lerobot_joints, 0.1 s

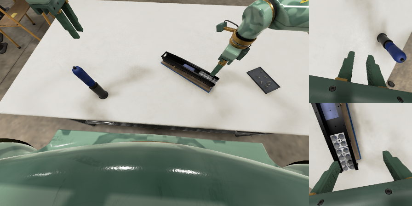R joints 117 50 -118 103 -109 85 -30, 511 -267 104, -1 1 -100, 82 -57 -1, 85. L joints 106 54 -74 106 150 -138 15, 489 279 258, 0 0 -100, -100 0 0, 24. Torso joints 237. Base. Camera 166 4 484, 36 2 -93, 7 -100 0
{"right_j1.pos": 117.3, "right_j2.pos": 49.6, "right_j3.pos": -117.9, "right_j4.pos": 103.5, "right_j5.pos": -108.6, "right_j6.pos": 85.2, "right_j7.pos": -29.5, "right_grip.pos": 77, "left_j1.pos": 105.9, "left_j2.pos": 54.5, "left_j3.pos": -73.8, "left_j4.pos": 105.8, "left_j5.pos": 149.7, "left_j6.pos": -137.5, "left_j7.pos": 15.0, "left_grip.pos": 22, "t1.pos": 237.2, "forward.pos": 0.0, "left.pos": 0.0, "turn_left.pos": 0.0}

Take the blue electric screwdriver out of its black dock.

{"right_j1.pos": 118.5, "right_j2.pos": 49.3, "right_j3.pos": -117.7, "right_j4.pos": 101.5, "right_j5.pos": -107.6, "right_j6.pos": 86.8, "right_j7.pos": -32.1, "right_grip.pos": 77, "left_j1.pos": 105.9, "left_j2.pos": 54.5, "left_j3.pos": -73.8, "left_j4.pos": 105.8, "left_j5.pos": 149.7, "left_j6.pos": -137.5, "left_j7.pos": 15.0, "left_grip.pos": 22, "t1.pos": 237.2, "forward.pos": -0.2, "left.pos": 0.0, "turn_left.pos": 0.0}
